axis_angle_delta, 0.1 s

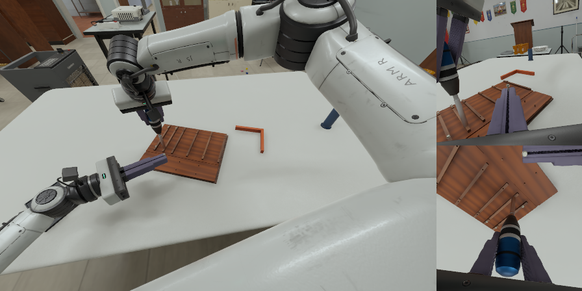R 594 49 158, 47 8 -88, -8 100 5, 37. L 456 51 103, 26 -96 -13, -96 -26 1, 2. Base. Head -20 50. Camera 142 -26 492, 60 -22 -77, -34 -94 0

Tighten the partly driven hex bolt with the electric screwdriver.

right position: 1.2 -0.9 -0.6; rotation: 0.57 0.82 0.00 7.8; gripper: 2.7
left position: 0.0 0.0 0.0; gripper: 0.0
base: 0.0 0.0 0.0
